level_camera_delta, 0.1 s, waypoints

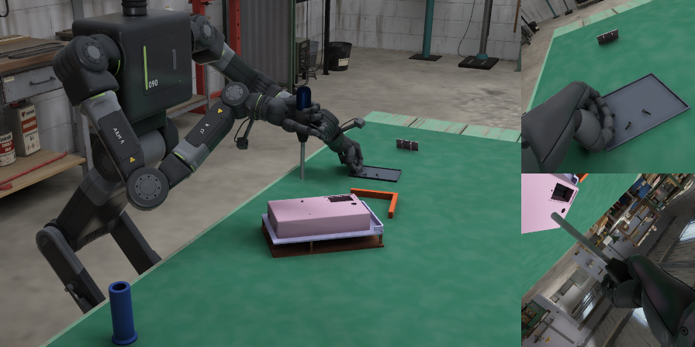R 123 440 1362, 51 7 -86, 84 17 51, 0, tips 16 49 122, 23 58 124, 6 52 124, -10 38 75, -22 36 73. L 299 721 1826, 33 93 -15, -43 0 -90, 0, tips 18 -39 106, 19 -51 108, 6 -44 65, -10 -42 58, -21 -41 52. Base. Camera 719, 0 37 93, 100 1 0

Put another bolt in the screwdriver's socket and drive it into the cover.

R501500501501500500501t499508496i499496499m500496498r499504491l501503486 L499498501500500500500t501486492i503513492m500500498r500499499l500500500 B500500500
